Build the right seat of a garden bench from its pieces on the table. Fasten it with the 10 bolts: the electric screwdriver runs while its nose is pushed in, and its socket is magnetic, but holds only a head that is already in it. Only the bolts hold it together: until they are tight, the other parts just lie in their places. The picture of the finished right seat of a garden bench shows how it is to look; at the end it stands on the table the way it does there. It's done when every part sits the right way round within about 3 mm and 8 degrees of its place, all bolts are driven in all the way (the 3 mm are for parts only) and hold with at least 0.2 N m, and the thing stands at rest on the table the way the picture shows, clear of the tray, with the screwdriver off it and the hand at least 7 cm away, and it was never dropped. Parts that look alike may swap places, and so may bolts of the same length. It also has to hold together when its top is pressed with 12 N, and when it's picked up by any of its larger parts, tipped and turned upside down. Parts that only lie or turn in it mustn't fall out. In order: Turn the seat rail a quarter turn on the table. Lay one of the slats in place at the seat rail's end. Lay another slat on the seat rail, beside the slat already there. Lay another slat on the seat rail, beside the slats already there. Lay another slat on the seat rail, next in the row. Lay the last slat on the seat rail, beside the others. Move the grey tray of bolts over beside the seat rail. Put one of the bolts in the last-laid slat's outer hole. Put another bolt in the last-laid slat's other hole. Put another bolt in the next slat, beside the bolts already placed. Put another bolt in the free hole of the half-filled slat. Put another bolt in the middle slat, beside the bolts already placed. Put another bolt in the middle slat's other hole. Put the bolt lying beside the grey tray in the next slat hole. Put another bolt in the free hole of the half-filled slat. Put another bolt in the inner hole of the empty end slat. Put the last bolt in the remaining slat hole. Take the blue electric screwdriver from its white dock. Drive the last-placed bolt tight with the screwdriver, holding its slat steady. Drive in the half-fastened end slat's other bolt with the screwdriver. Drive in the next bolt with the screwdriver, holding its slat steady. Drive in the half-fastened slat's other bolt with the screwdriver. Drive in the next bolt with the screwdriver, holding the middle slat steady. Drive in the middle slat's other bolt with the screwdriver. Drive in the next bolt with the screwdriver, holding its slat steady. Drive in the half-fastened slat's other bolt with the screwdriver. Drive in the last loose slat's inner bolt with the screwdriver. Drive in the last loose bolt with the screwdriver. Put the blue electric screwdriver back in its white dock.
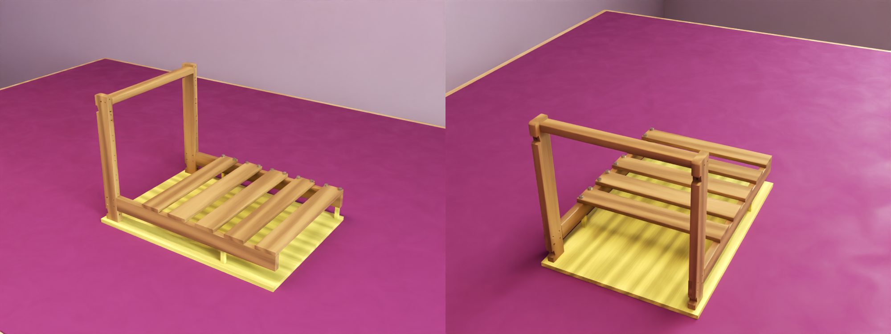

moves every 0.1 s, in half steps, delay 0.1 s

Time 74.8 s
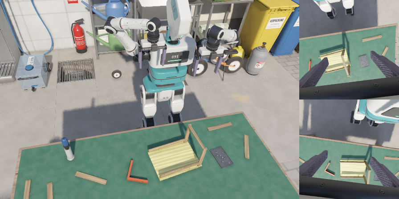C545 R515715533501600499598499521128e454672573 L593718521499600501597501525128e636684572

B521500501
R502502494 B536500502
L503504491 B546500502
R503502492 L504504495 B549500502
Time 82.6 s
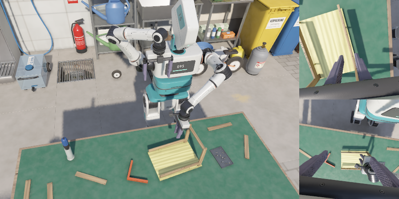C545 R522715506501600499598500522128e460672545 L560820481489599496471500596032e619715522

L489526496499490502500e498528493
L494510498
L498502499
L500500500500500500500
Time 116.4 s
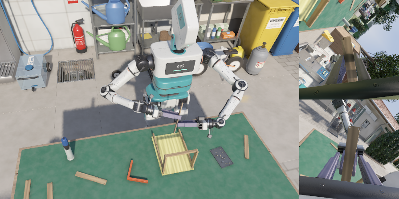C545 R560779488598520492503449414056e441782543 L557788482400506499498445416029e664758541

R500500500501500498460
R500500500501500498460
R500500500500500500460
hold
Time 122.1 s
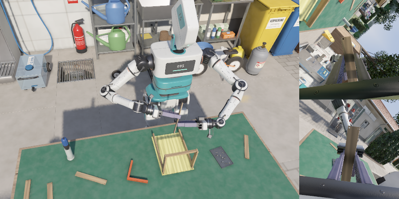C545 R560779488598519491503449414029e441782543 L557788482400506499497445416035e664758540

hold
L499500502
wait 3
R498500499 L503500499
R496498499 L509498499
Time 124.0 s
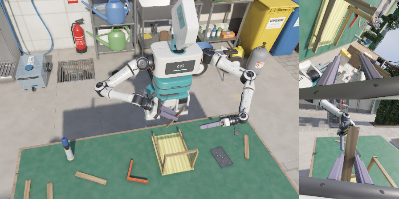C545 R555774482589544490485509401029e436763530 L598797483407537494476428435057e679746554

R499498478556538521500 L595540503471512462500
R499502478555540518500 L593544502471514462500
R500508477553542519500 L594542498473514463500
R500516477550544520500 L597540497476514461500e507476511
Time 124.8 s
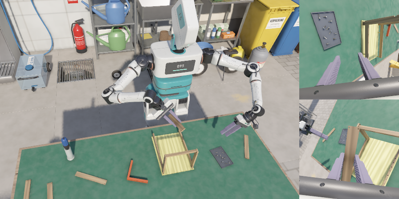C545 R555778474564576491427557463029e452758509 L641816484440579486425438477054e685738563

R499546478537556520500 L598544500485524460500
R497552478536558519500 L601538498487524461500
R497558478531558520500 L602536501489524460500
R496560477529560521500 L600538505490524458500
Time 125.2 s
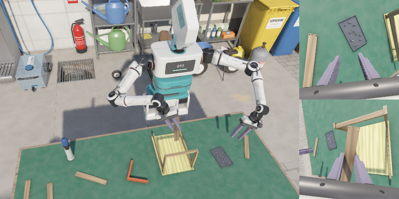C545 R556787469548587492414549515029e461757503 L664825483463592484407463499054e686736564

R494564476527562520500 L591538508493524461500e501494503
R496570477523562519500 L581532506495520468500
R496576477518564519500 L566524501496516475500
R496580477516566521500 L544518501498510482500
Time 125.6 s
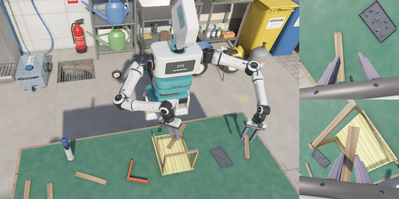C545 R556801463530595493427528562029e471760499 L685833485487598482402491518054e686736564

R497580478512564519500 L523510500500506489500
R501578479508558518500
R501572481507550515500
R501564485504538512500
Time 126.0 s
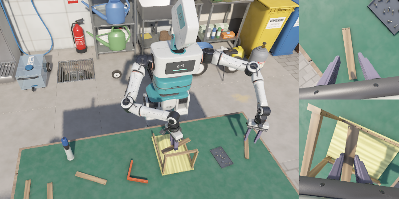C545 R556819458511599493462511592029e482764497 L692836485495598482403499523054e686737564

R501556492502524507500
R499546496499512504500
R501532498
R502520501
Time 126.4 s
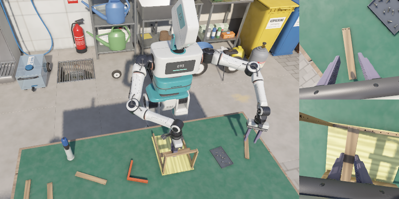C545 R556832455503600494481507598029e489768498 L691836485495598482403499523054e686737564

R500510500
R500504500
hold
hold
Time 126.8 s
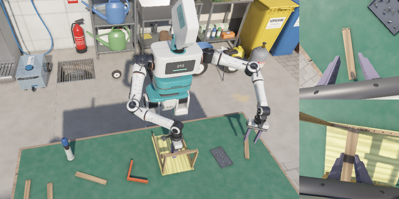C545 R556835455503600493481507598029e489770498 L691835485495598482403499523054e686737564

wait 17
R500500500500500500506
R498504499
R498508499
R498510499502500501500
R500508500
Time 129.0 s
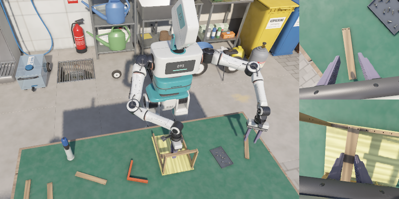C545 R556836455503600493481507598029e489770499 L691835485495598482403499523054e686737564

R500508500
R498508499
R499506497
R499506497501500498500
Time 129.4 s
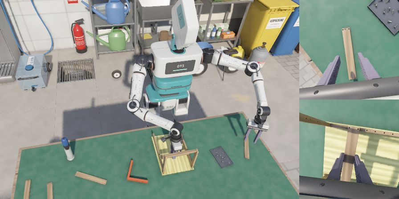C545 R556838455503600494481506598029e489770499 L691835485495598482403499523054e686737564

R498506499
R497504501
R500504500
R500506500
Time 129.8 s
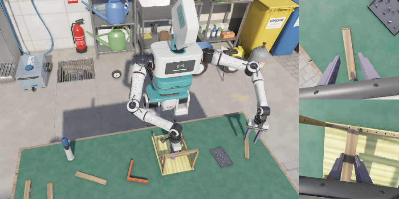C545 R555839455504600495481506598029e489771499 L691835485495598482403499523054e686737564

R500508500
R500508500
R500500500
hold
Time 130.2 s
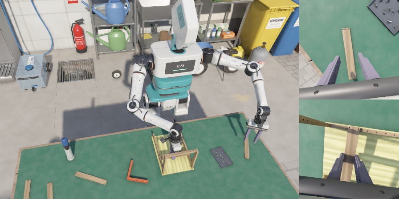C545 R555839455503600494481506598029e489771499 L691835485495598482403499523054e685737564

hold
hold
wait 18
R501502503500498500500
R503502503497498501500
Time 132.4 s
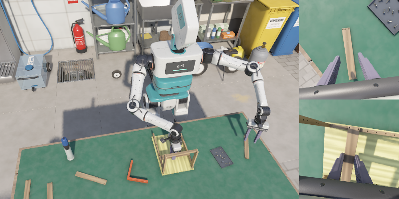C545 R555839455504600495481506598029e489771499 L691835485495598482403499523054e686737564

R501502503
R500502500500500500500
hold
hold
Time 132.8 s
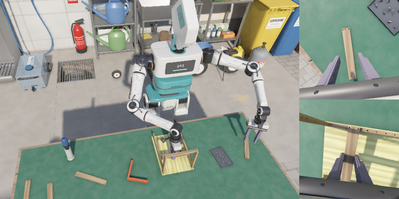C545 R556840455503600494480507598029e489771499 L691835485495598482403499523054e686737564

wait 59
R500500500500500500515
R500500500500500500505 L501504503
L504510508
L505520515
L506532524
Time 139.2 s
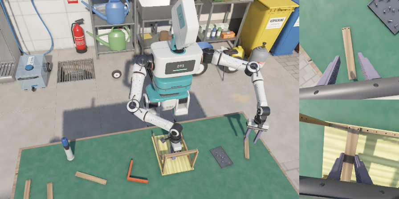C545 R556840455503600494480507598033e489771499 L692836485495598482403499523054e686737564

L509540529497500501500
L509540527
R500496500 L507536522
R497492501 L505532515498502499500
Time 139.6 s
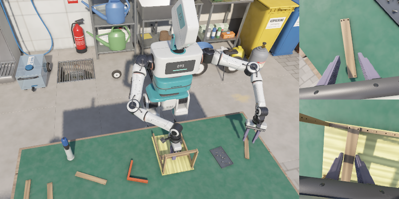C545 R556840455503600494480507598034e489771499 L693844491495598481403499523054e687740568

R497484501 L503526510
R499474502 L501518504500500500500
R504462501500498500500 L498512499
R508456503499496497522 L499508497500500500460
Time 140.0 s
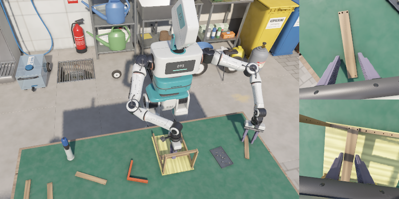C545 R555836456503600494480507598034e488770499 L694850493495598480403499524054e687743568

R511452504500494494500 L500504500500500500460
R511452504502494490500 L500502500500500500460
R515450505500490487500 L500500500500500500460
R521448508499488485500 L500500500500500500470
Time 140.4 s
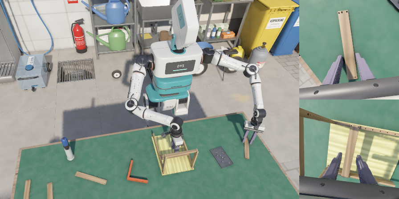C545 R558826456508599494477508597053e486767497 L694851493494598480403499524030e687744568

R523448508499488485500
R520450509499488485500
R521452508498486482500
R523452506498486482500
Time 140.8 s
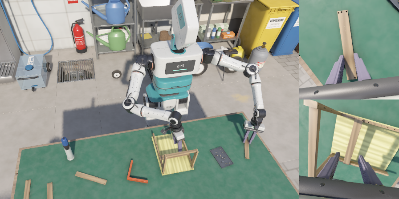C545 R562814458520598494469512594056e483764497 L694852493494598480403499524029e687744568

R523452508497488484500 L500496500
R522454510497488484500 L500490500
R522456510497488484500 L498478499
R520460509497488484500 L492464499499498504500
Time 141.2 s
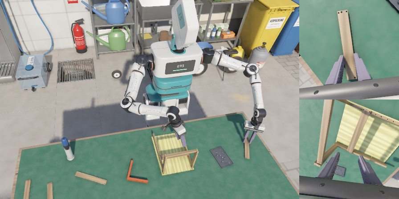C545 R567803460533594495462519590056e480763497 L694850493494598480403499524029e687743568

R520462509495488483500 L482450498498494512500
R521462508495488483500 L470440495497488520500
R521464506495488483500 L452432491497484531500
R521466506495488483500 L435428487498480542500
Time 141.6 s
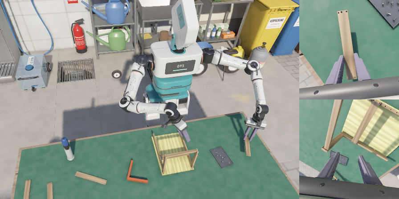C545 R571794462545589495456527586056e478763498 L690840492488597478402492519029e689739573

R521468508495488483500 L424426485497476550500
R522466510494488483500 L421428488498474552500e506496519
R522468510494490483500 L419430488502476554500
R520472509494490483500 L419430483505478557500
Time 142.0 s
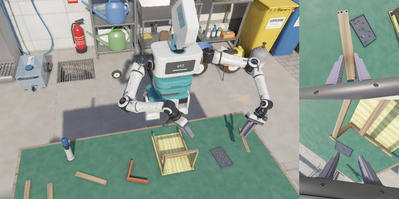C545 R576786464557582496452537580056e477763498 L674824490459587471409458502029e690738578

R520476509494490483500 L421432482507480556500
R523472508494490483500 L423434483509482557500
R523472508493490485500 L423436485511484557500
R523476508493490485500 L423438483514486556500
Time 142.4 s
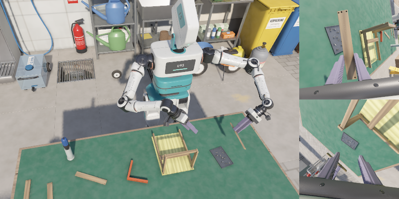C545 R580780466567574497452547574056e475765500 L656808486431564467436424486029e690740578

R523478508492490482500 L421442484516490557500
R521478508492490482500 L421442484516492557500e493518478
R518478509493492485500 L422446486518496556500
R516482508494494487500 L424448487520498556500
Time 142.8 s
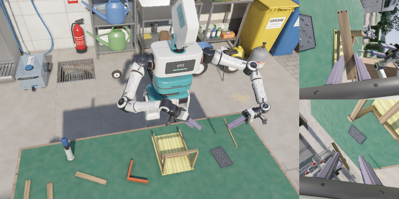C545 R585775468576565498453557567056e475768501 L638794482412534465475407472029e689744574

R513486505495496490500 L425452490520502556500
R508492503496496494500 L429456491521504554500
R504494501497498497500 L429462491521508554500
L431466492521512554500
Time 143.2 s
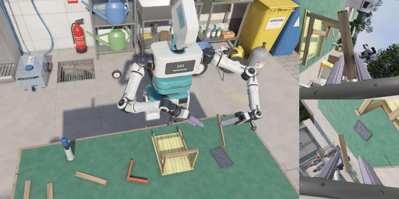C545 R587772470581559499455564563056e476770501 L621783480405499469515411457029e685752568

L439470493518512549500
L448474490517512542500
L462480493512510530500
L476488496508506520500
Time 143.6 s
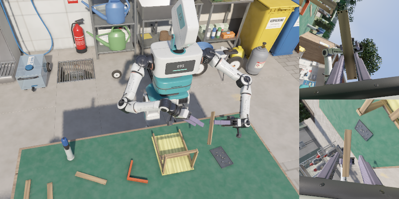C545 R587771470581558498455564563056e475770501 L608776478409467476541429442029e677763559

L488492498505504510500
hold
L500500500500500500500
L500500500
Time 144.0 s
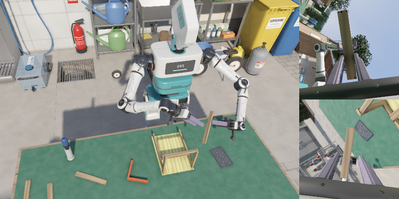C545 R587771470581558498455564563056e475770501 L604774477411460477545436438029e675765556

hold
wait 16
R503502499
R509506499
R518510498
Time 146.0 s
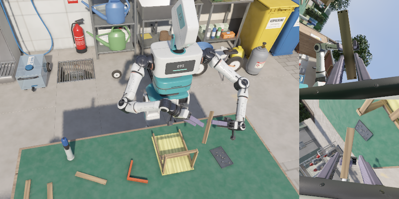C545 R588772469581558498456564563056e476770501 L604774477411460477545436438029e675765556

R527514495
R536520494
R541524494
R541524494
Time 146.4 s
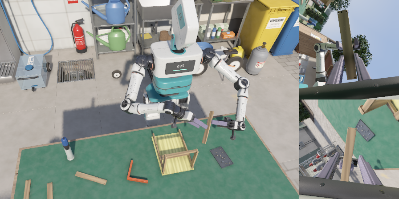C545 R595776469581558499455564563056e480771501 L604774477411460477545436438029e675765556

R534522495
R527518497
R520514499501500498500
R513510498
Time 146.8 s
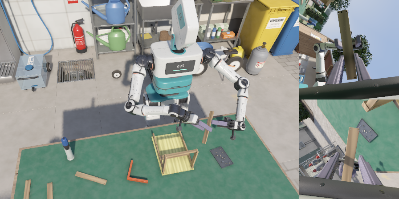C545 R602780468581558499455564563056e486772500 L604774477411460477545436438029e675765556

R510506502
hold
R502502501
R500500500500500500460
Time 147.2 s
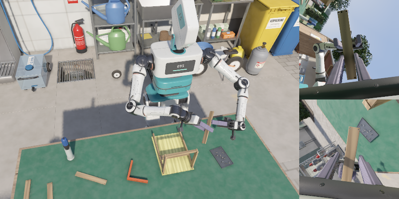C545 R604781468582558499456564563056e488773500 L604774477411460477545436438029e675765556

R500500500500500500460
R500500500500500500460
hold
R500500500500500500460
R501498498498500499490
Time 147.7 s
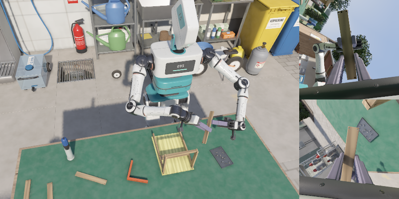C545 R604782468582558499456564563029e488773500 L604774477411460477545436438029e675765556

R501498498498500499490
R500498500500502500490
hold
R501500498
hold
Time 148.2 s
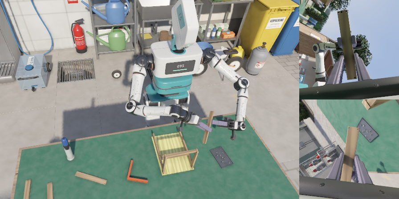C545 R604781468582558499456564563029e488773500 L604774477411459477545436438029e674766556

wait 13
L499502502500500500523
hold
hold
hold
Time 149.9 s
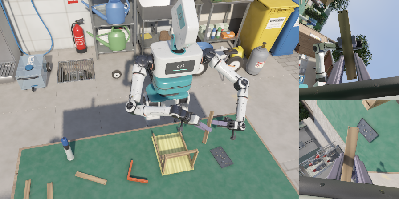C545 R604782468582558499455564562029e488773500 L604774477412459477546436438029e674766556

R500500500500500500500 L500498500
hold
hold
hold
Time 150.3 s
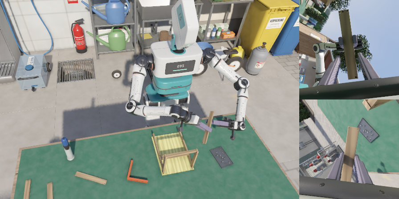C545 R604781468582558498456564563029e488773500 L604774477411459477545436438052e675766557

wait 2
R497500501 L502502501
R495498502 L508506501
R491494501 L519510505
R485492501 L533516510e502498501
R478494501502502505500 L543520511501500498500
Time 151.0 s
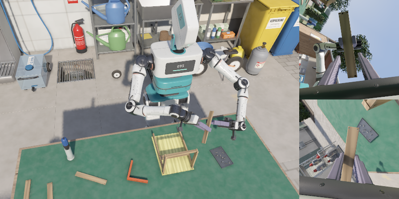C545 R603781468582558498456564563029e487773500 L606775478411459477545436438052e675766557

R468504499507504511500 L547518511499502496500
R456518499510508521500 L545512510500504489500
R446538502514514531500 L535502509499506480500
R437556503518518538500 L523486508498508471500
